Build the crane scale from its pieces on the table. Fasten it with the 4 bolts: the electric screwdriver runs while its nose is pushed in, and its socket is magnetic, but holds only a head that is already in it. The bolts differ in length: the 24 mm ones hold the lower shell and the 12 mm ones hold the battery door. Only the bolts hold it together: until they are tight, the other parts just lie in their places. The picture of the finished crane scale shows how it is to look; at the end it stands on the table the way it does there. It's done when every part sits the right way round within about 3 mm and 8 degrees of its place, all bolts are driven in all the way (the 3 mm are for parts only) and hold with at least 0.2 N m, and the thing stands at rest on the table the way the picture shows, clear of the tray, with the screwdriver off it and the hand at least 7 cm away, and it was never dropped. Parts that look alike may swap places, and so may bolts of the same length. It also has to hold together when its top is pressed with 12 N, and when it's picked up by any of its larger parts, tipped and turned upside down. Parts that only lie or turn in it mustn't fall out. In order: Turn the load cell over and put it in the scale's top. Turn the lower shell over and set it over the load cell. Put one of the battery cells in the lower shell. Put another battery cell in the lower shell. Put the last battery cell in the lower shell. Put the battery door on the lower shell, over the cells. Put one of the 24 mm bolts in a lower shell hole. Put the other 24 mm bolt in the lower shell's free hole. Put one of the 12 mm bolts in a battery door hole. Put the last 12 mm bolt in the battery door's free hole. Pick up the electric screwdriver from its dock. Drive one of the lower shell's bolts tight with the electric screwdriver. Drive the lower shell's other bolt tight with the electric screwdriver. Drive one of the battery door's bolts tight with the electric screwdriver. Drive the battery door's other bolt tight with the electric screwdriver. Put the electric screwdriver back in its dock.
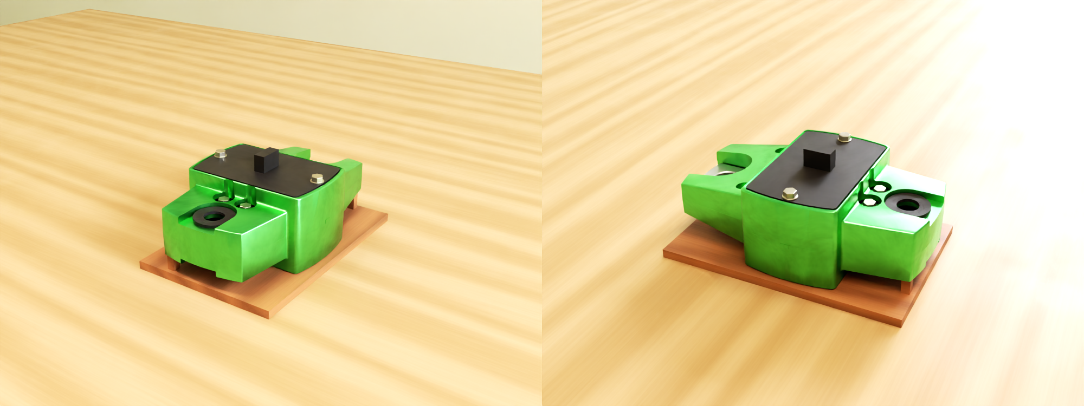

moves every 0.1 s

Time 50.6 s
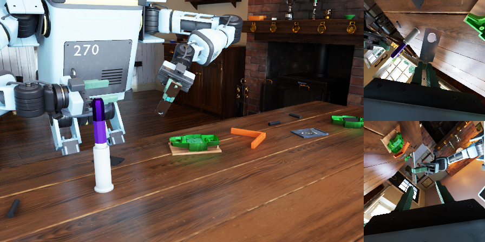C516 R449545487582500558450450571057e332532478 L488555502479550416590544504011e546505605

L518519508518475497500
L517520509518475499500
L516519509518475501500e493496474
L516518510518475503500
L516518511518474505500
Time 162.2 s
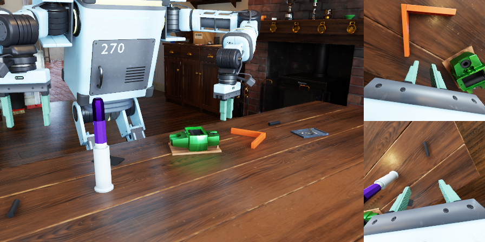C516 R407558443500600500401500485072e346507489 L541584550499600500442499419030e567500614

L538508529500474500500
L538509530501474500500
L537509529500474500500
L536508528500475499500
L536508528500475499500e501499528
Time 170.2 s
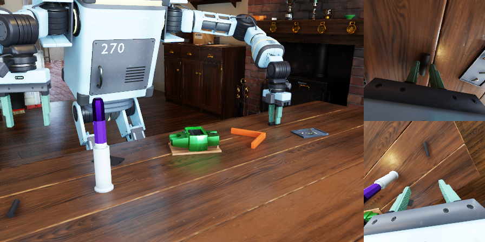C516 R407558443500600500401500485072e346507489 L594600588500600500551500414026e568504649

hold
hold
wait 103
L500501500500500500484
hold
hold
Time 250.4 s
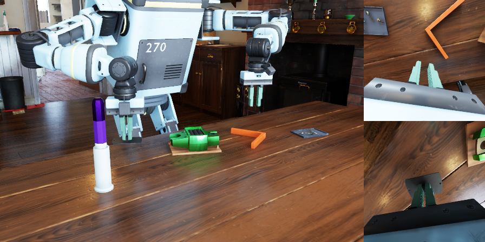C516 R457586500500600500599500514007e384520520 L568576566500600500401500484019e603498631

R536495514500469500500
R536495514500469500500
R536494514500469500500
R535493514500469500500e531501491
R535493514500470500500
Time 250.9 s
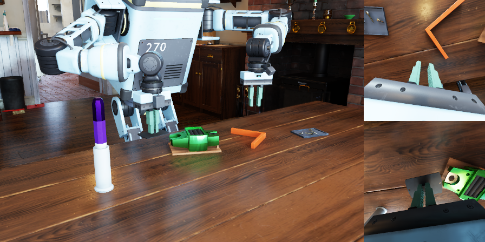C516 R477583507500600500574500568007e401523515 L568576566500600500401500484019e603498631

R536494514500470500500
R536495515500469500500
R535493515500469499500
R535492515500469499500
R535493514500469500500
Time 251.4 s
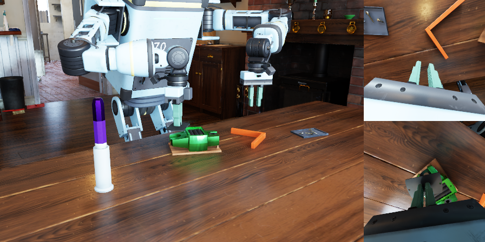C516 R497579515500600500524500597007e419524512 L568576566500600500401500484019e603497631

R531494512500472500500
R525495510500477500500
R517496507500484499500
R510497504500490499500
R505499502
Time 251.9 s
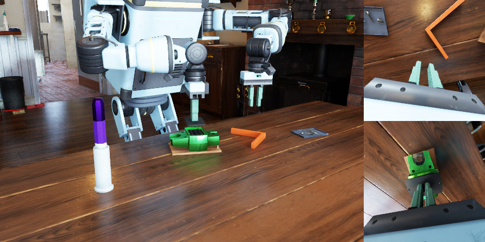C516 R509577520501600500486500599007e431523512 L568576566500600500401500484019e603497631

R502500500500499500500
hold
hold
hold
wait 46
R500502500499500499500
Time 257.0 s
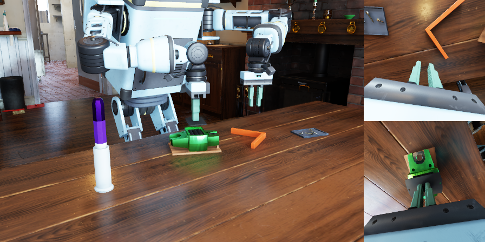C516 R509577520501600500485500599007e432523512 L568576566500600500401499484019e603497631

R501506500499499498500
R501511499498499496500
R501514499498500495500
R500514499498501496500
R500512500499500497500
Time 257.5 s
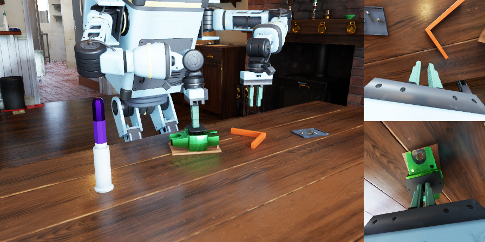C516 R510583519508600497485505599007e429526513 L567576566500600500401499484019e603497631

R500508501
R498505501
R498502501500500501500
R499501501501500502500
R500502501502500504500
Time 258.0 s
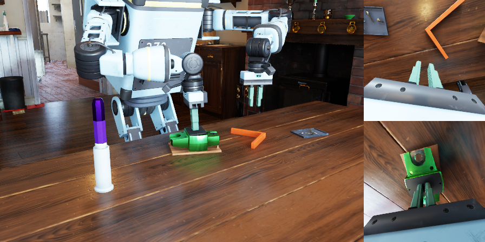C516 R509585520506600498484503599007e428527513 L568576566500600500401499484019e603497631

R500502500502500504500
R500502500501500504500
R500503500501500503500
R500503500501500502500
R500503500
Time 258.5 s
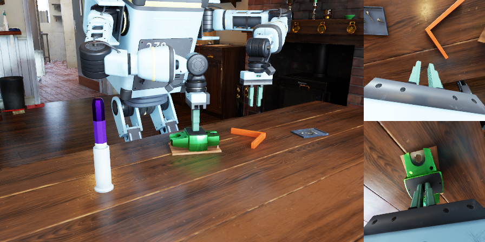C516 R509585520500600499484501599007e432526514 L568576566500600500401499484019e603497631

hold
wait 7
R500503500501500500514
R500503500501500500510
hold
hold
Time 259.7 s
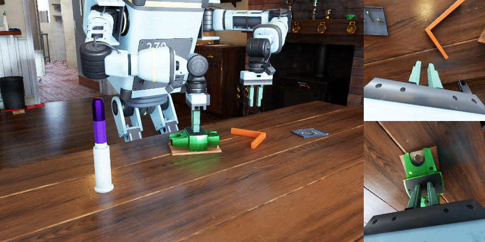C516 R509586520500600500484500599017e432527514 L568576566500600500401499484019e603498631

R500498500
R501492500
R499486499
R496482499
R492481499
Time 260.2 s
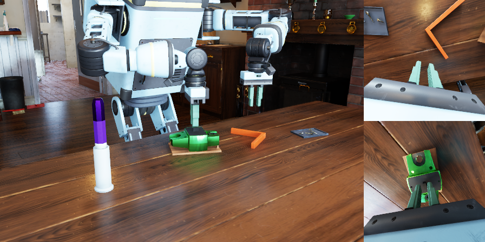C516 R508580520500600500484500599017e431524513 L568576566500600500401499484019e603497631

R487480498
R486483498
R493490498
hold
R500500500
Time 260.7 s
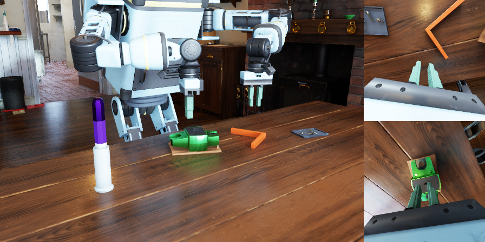C516 R504574519500600500484500599017e427521511 L568576566499600500401499484019e603497631

hold
hold
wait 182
L502501500500499500496
L511503499500494500500
L523505499500489500500
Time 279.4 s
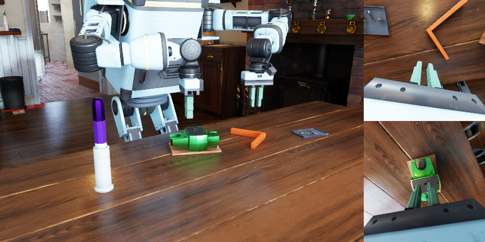C516 R504574519500600500484500599017e427521511 L569576566500600500402500481015e603498631

L535508498500483500500
L543511497500478500500
L547512497500476500500
L548512498500476500500e502505507
L547511499500476500500
